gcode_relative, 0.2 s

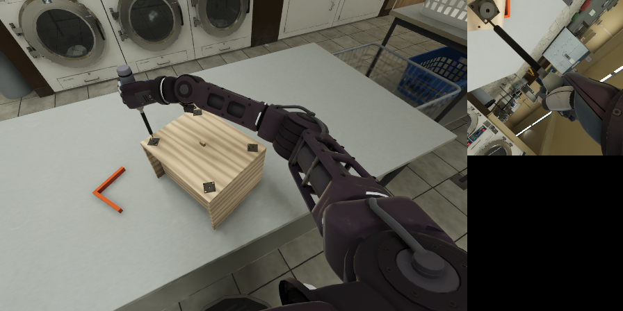R 692 -1 352, 96 26 -9, -27 95 -16, 0, tips 30 55 86, 17 29 60, 4 28 60, -7 25 57, -17 24 55. Base. Head -26 51. Camera 120 -35 697, 56 -27 -78, -44 -90 0

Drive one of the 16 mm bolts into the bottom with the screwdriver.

G91 G1 X12.2 Y0.0 Z-2.1 A0.4 B0.3 C0.1 S0.0
M100 (little) -0.2 -0.4 -1.0
